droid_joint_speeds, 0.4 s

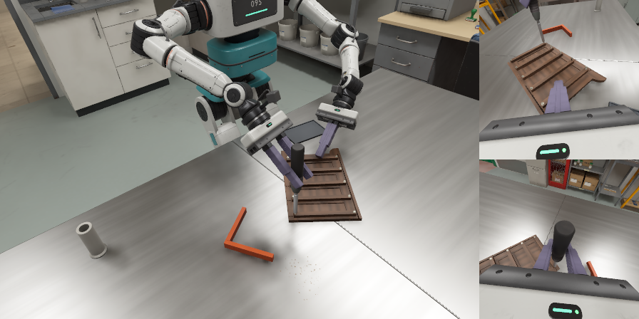R joints 102 48 -122 77 -104 23 35, 727 -329 164, 76 14 -64, 18 -98 0, 31. L joints 60 15 -78 64 -80 34 -48, 588 -104 37, 25 -78 -57, -95 -30 0, 0. Torso joints 329. Base. Camera 1119 -747 703, -65 41 -64, 58 81 -8

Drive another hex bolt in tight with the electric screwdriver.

[-0.02, 0.00, 0.00, 0.00, -0.02, -0.01, 0.02, 1.00, 0.00, 0.00, 0.00, 0.00, 0.00, 0.00, 0.00, 1.00, 0.000, 0.000, 0.000, 0.000]
